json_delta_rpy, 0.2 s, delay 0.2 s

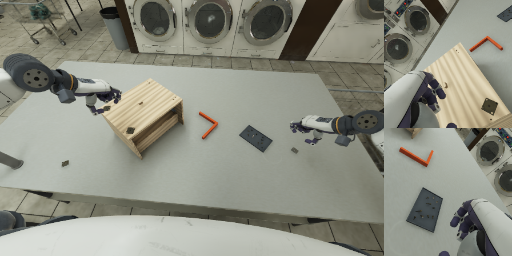R 509 -412 160, 0 1 -100, 76 65 1, 26, tips 16 18 106, 16 75 107, 6 43 74, -10 41 66, -21 39 59. L 479 331 301, 0 0 -100, -82 57 0, 26, tips 16 -19 107, 16 -75 107, 6 -43 74, -10 -40 66, -21 -39 59. Base. Camera 122 6 712, 58 5 -81, 9 -100 0

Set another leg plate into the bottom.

{"right": {"position": {"x": 7.1, "y": -22.0, "z": -36.5}, "rotation": {"roll": -0.4, "pitch": -0.3, "yaw": 1.1}, "grip": 0.28}}
